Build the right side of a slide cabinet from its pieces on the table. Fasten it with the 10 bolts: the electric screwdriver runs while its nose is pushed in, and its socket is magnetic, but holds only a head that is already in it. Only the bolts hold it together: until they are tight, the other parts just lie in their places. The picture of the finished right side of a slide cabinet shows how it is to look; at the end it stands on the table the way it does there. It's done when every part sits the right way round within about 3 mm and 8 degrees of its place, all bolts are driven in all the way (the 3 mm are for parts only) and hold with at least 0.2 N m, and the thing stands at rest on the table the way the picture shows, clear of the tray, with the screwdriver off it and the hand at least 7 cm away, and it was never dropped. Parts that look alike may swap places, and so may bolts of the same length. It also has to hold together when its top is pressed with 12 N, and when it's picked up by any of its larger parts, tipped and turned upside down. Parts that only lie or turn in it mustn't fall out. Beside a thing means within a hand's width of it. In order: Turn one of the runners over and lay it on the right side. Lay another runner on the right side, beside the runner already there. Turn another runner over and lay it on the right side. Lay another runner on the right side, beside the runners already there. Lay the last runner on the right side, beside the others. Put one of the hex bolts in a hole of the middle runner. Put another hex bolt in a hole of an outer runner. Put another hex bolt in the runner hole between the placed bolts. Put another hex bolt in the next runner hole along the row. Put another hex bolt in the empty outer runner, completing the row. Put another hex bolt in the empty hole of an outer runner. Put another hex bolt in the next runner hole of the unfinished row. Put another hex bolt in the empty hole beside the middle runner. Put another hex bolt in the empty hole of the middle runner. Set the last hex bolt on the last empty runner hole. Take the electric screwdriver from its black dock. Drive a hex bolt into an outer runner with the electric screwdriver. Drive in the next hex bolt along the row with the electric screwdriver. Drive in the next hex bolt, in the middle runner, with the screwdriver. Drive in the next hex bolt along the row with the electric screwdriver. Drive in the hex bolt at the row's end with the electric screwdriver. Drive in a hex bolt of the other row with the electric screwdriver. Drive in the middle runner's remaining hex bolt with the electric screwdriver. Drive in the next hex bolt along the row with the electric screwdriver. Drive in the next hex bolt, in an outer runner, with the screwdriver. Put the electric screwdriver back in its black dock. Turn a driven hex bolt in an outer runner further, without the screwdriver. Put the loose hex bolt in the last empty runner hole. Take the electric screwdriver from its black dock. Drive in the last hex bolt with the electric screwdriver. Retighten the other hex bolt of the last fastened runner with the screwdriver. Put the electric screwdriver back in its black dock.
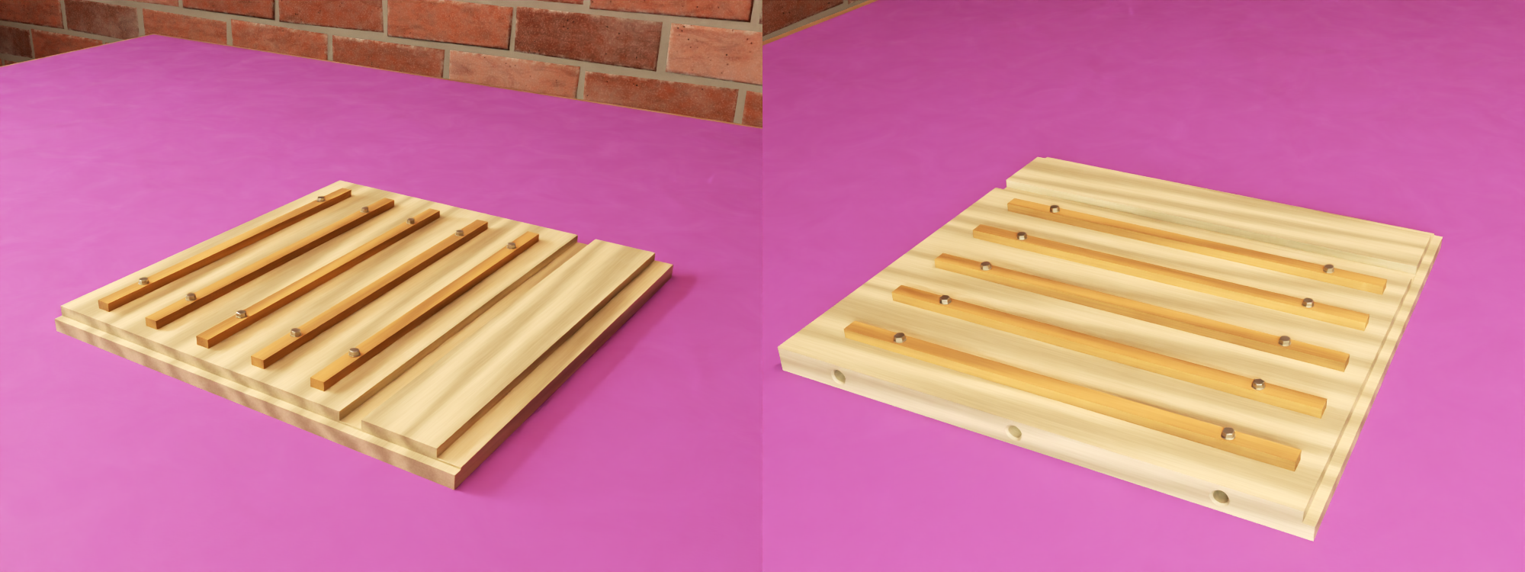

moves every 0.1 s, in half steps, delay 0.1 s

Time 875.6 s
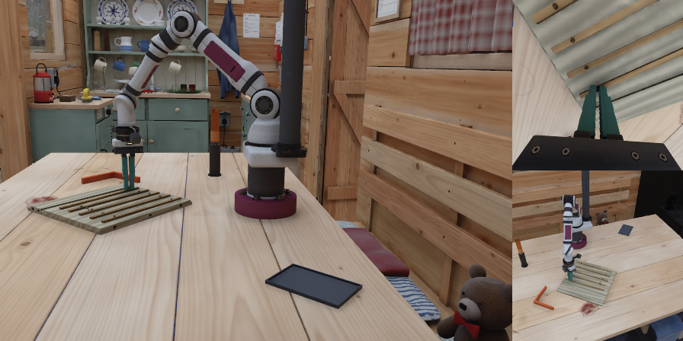C512 R408589587500600499410500456005

R500516500500496500500
R498516501500496500500
R498516501500496500500
R500516500500496500500
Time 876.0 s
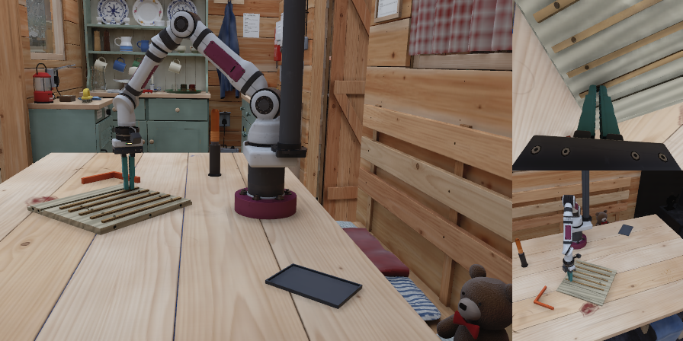C512 R408589587501600499411500454005

R500516500500496500500
R500516500500496500500
R498516501500494500500
hold
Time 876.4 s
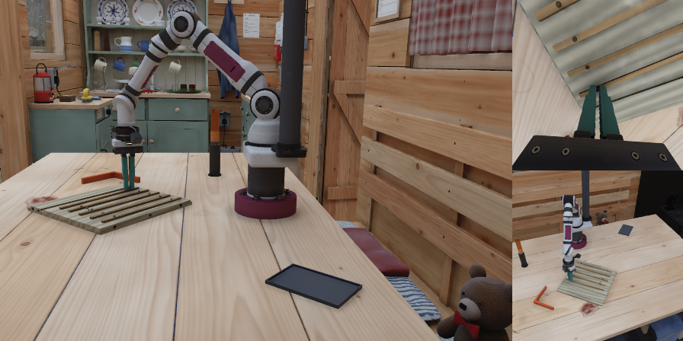C512 R408589587501600499412500452005

R500516500500496500500
R500516500501496502500
hold
R500516500500496500500
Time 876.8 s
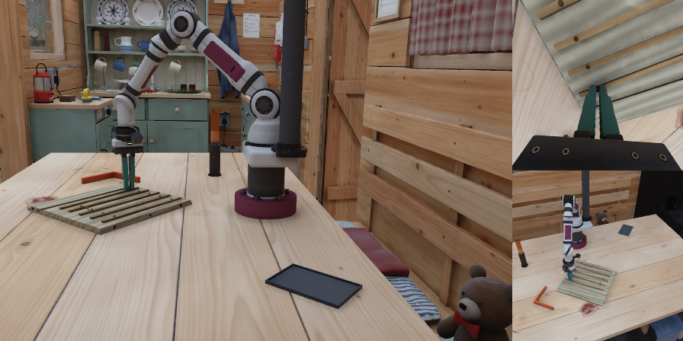C512 R408589587500600499413500450005

R498516501500494500500
hold
R498516501500496500500
R498516501500496500500
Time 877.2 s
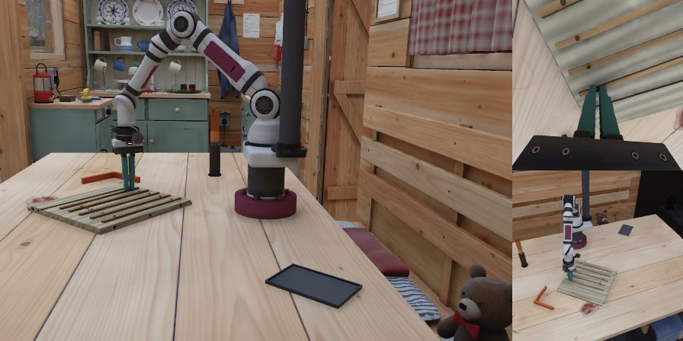C512 R408589587501600499414500448005

R500516500500496500500
R500516500500496500500
R500516500500496500500
R500516500500496500500
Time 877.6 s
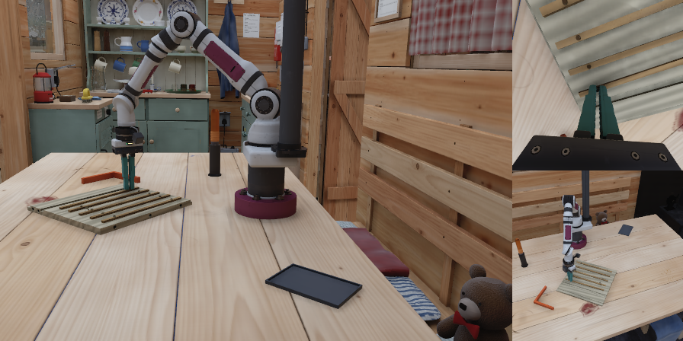C512 R408589587501600499415500447005

R500516500500496500500
R500516500500496500500
hold
hold
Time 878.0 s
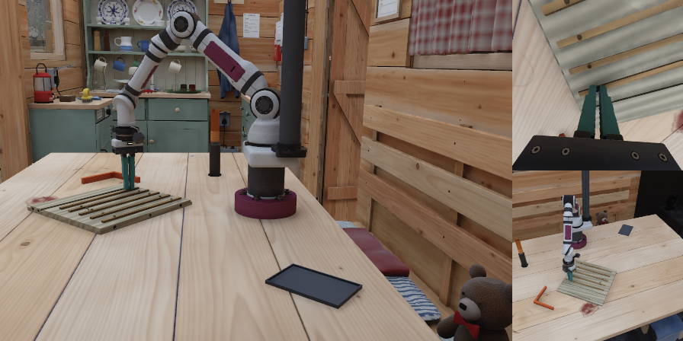C512 R408589587501600499416500445005

hold
hold
hold
R500512500
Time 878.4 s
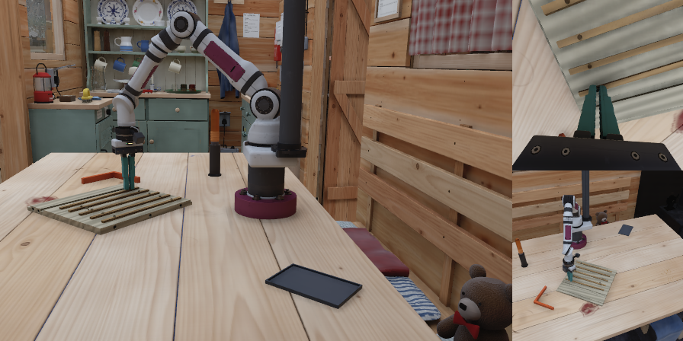C512 R408589587501600499417500445005

R500506500
R500502500
R500496500
hold
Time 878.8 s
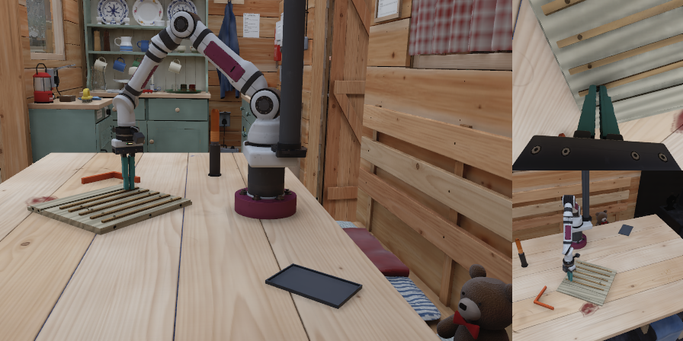C512 R408589587501600499417500445005

R500496500500500500514
R498496501500500500506
hold
hold
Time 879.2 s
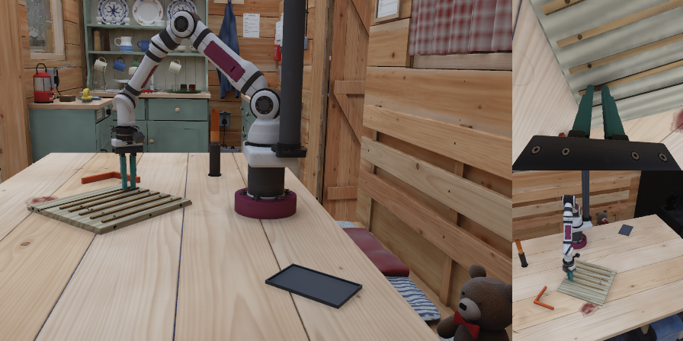C512 R408589587501600499417500445019

hold
hold
hold
hold
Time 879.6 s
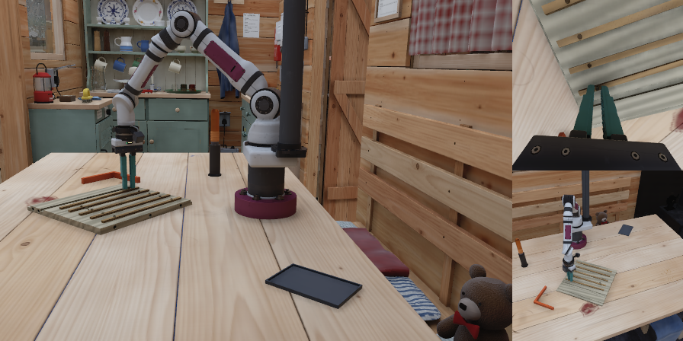C512 R408588587501600499417500445011

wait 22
R500500500500502500503
R500500500500522500500
R500500500500542500500
R502500499500536500496
hold
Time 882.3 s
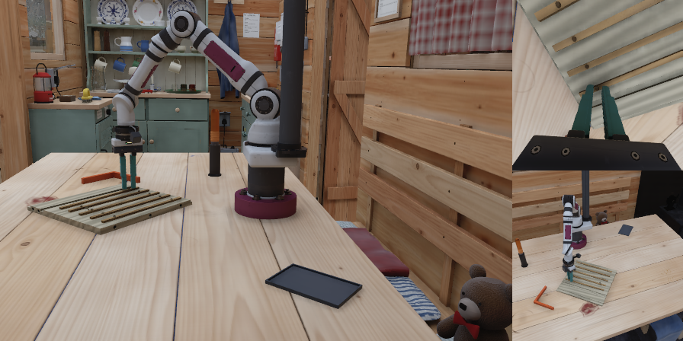C512 R408588587501600499409500458014

hold
hold
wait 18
R500502500
hold
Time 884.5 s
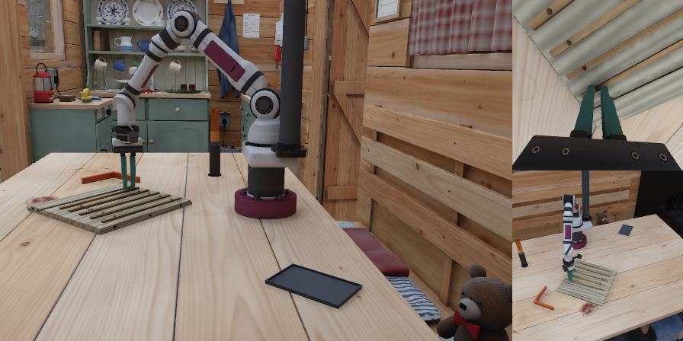C512 R408589587501600499407500464010

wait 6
R500500500500500500490
hold
hold
hold
